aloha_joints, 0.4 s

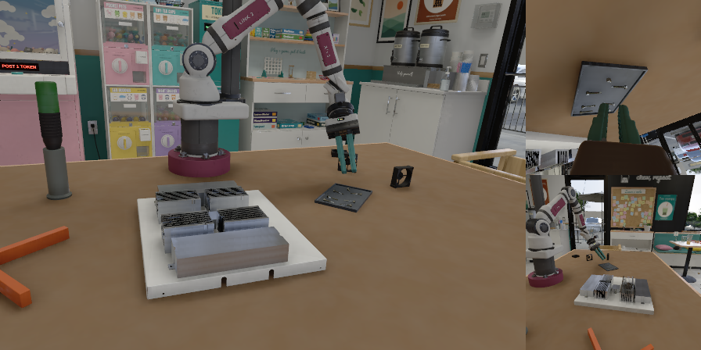R joints -70 44 113 -82 55 -22, 282 289 61, 64 -23 -73, 60 75 29, 12. Camera 949 -277 298, -85 43 -30, 43 90 5
[-1.217, 0.766, 1.974, -1.435, 0.967, -0.383, 0.15]

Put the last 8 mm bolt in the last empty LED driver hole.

[-1.340, 0.937, 2.014, -1.824, 1.231, -0.444, 0.15]
